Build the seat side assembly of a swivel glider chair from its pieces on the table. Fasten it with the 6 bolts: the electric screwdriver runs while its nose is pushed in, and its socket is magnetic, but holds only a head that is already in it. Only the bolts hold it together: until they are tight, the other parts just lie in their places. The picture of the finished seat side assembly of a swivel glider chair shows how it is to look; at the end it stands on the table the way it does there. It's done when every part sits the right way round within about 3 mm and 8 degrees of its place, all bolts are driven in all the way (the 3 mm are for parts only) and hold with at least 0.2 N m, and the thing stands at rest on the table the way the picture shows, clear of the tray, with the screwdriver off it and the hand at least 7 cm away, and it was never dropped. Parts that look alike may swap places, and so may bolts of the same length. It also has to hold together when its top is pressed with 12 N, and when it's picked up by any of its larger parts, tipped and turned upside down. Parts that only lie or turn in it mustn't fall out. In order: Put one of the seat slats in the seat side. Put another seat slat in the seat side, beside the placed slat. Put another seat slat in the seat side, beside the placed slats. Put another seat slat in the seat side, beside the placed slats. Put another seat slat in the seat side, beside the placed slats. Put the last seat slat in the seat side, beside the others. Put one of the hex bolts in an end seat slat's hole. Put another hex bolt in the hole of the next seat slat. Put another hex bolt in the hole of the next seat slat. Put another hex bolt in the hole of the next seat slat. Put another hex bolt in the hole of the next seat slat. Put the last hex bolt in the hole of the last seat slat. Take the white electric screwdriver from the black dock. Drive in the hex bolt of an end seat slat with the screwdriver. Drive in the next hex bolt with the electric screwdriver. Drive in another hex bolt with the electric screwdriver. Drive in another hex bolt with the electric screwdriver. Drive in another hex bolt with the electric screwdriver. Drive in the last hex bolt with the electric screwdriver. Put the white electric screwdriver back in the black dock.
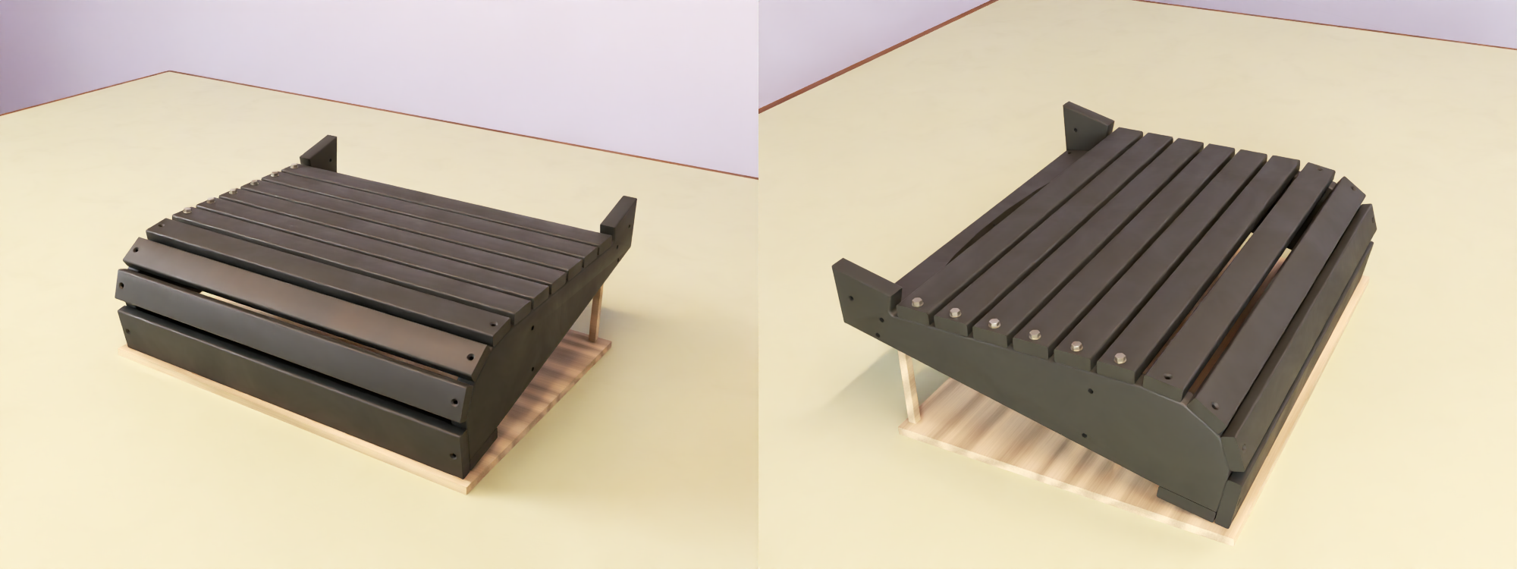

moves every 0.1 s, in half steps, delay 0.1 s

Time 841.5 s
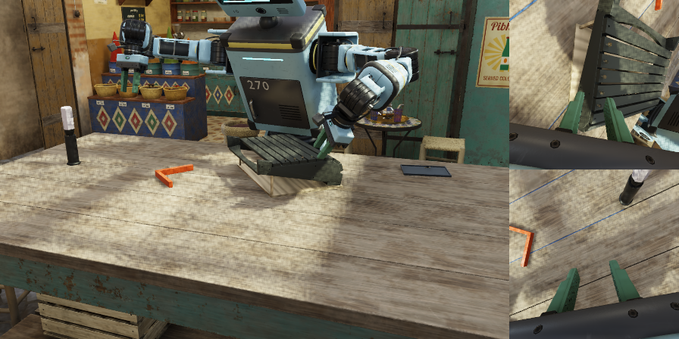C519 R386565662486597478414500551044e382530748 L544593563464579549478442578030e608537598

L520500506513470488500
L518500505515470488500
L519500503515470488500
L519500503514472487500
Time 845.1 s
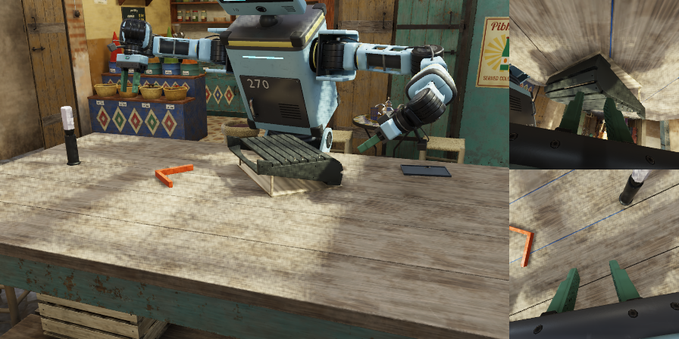C519 R386565662486597478414500551044e382529748 L576593569437564543444500417030e634537616

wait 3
B500500505
B499500516
B498500531
B497500545
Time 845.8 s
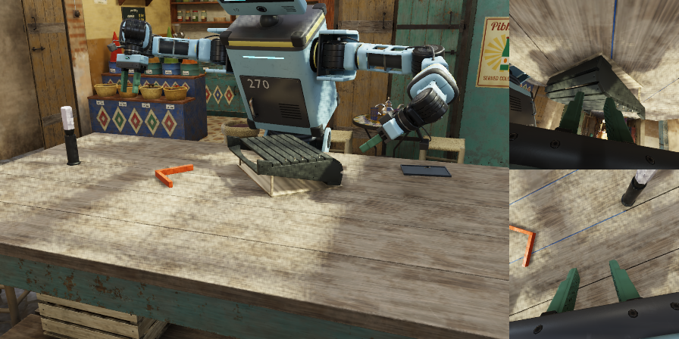C519 R387565659487597477413500549044e382529746 L579593570436564542445500416030e636537618

B497500555
B497500564
B496500570
B496500572
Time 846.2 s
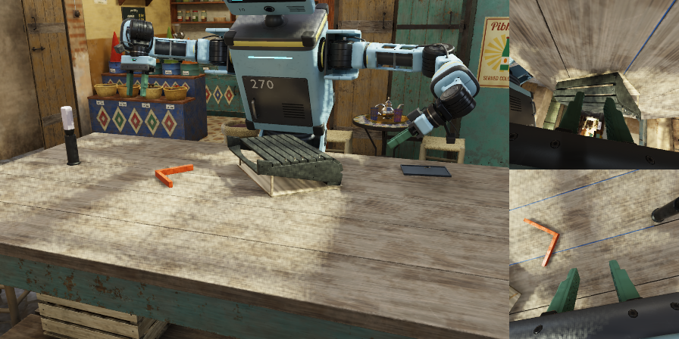C519 R399565639491597476406500534044e380529723 L604593582430564531460500409030e652537638

B496500571
B496500567
B497500559
B497500549
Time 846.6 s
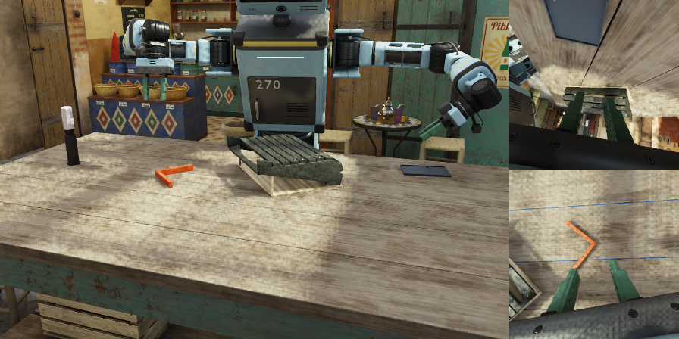C519 R421565614496597474401500513044e384529692 L633593603425564515480500402030e667537669

L500500500 B498500537
B499500524
B500500510
hold
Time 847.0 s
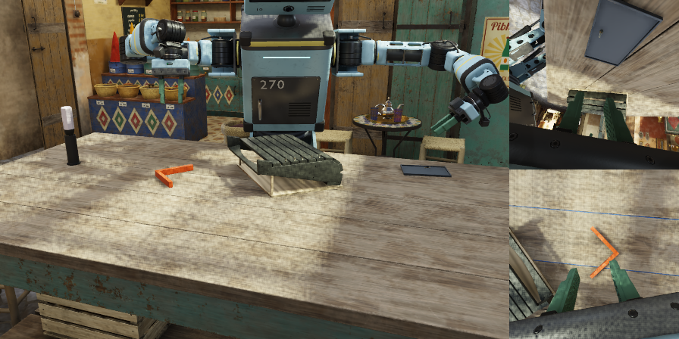C519 R435565603499597474400499501044e389529676 L646593618424564506492500400030e673537687

hold
hold
hold
hold
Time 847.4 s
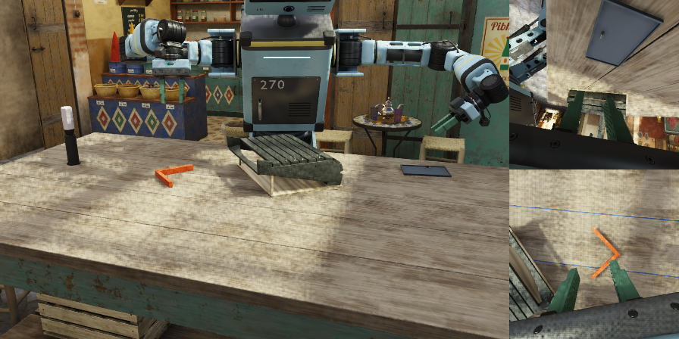C519 R435565603499597474400500501044e389529676 L647593618424564506492500400030e673537687

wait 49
L500504500
L500512500
L500524500
L499536502
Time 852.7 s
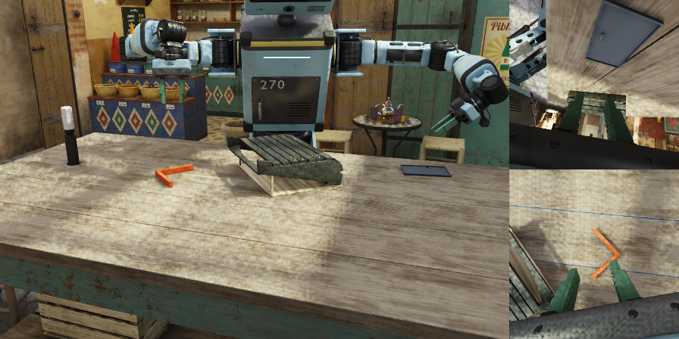C519 R435565603499597474400500501044e389529676 L647594618424564506492500400030e673537687

L502546501500498500500
L502556501
L501560503
L501558503
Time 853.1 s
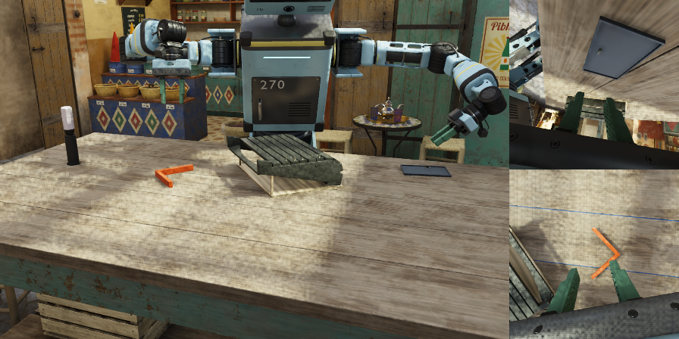C519 R435565603499597474400500501044e389529676 L647604618424564505493500400030e672539684

L500548500
L500538500500498500500
L500526500
L500516500
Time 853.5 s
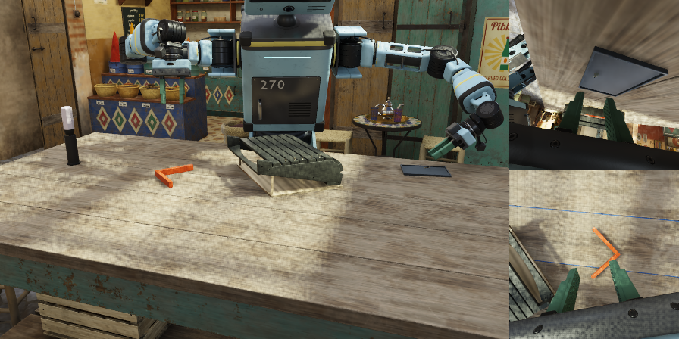C519 R435565603499597474400500501044e389529676 L647615618423564505494500400030e671543681

hold
hold
hold
hold
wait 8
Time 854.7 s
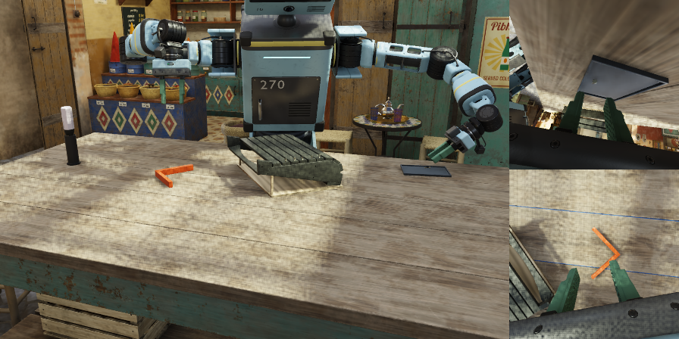C519 R435565603499597474400500501044e389529676 L647617618423564505494500400030e671543680

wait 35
L499502502500500500483
L496506503
L496510503500502500500
L495510504
L495510504
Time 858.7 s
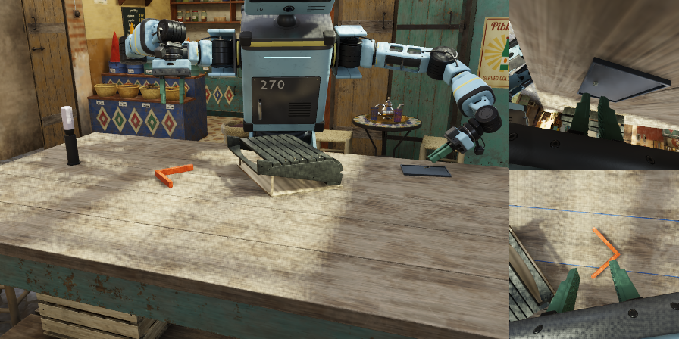C519 R435565603499597474400500501044e389529676 L646618619423564505493500400013e670544680

L495510502
L495508502500502500500
L497510501
L500510500
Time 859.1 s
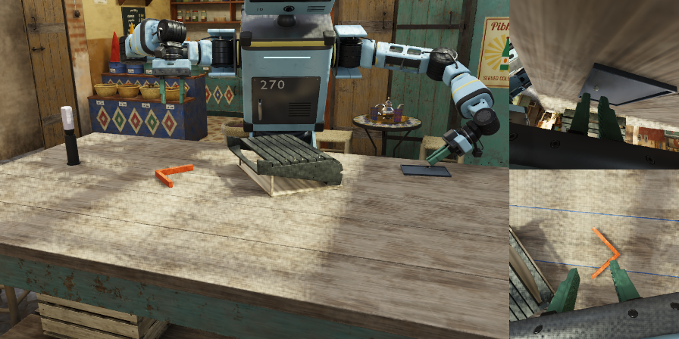C519 R435565603499597474400500501044e389529676 L645620619423564506492500400013e670544679

L500508500
hold
L500504500
L500506500
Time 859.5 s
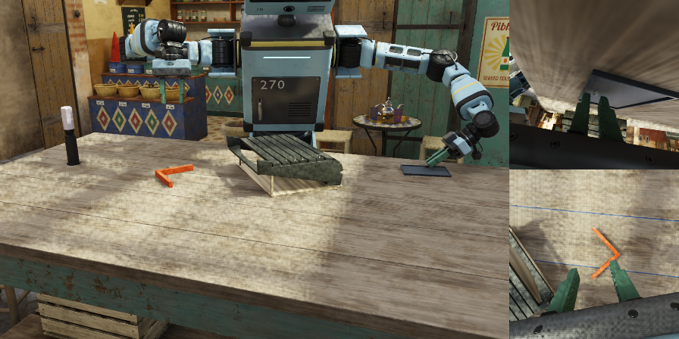C519 R435565603499597474400500501044e389529676 L645622619423564506492500400013e670545679

hold
L500504500
L500506500
L500500500
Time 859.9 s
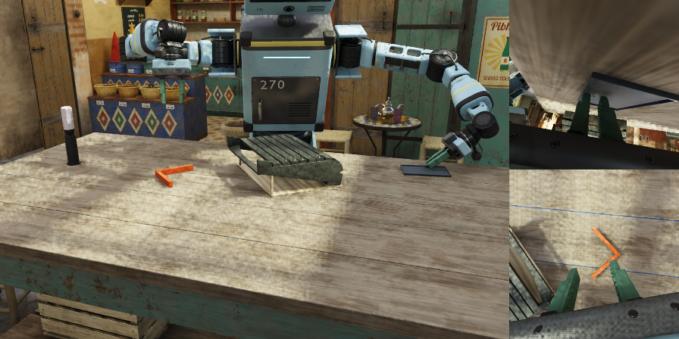C519 R435565603499597474400500501044e389529676 L645622619423564506492500400013e670545678

hold
hold
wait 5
L501498498
L499498497
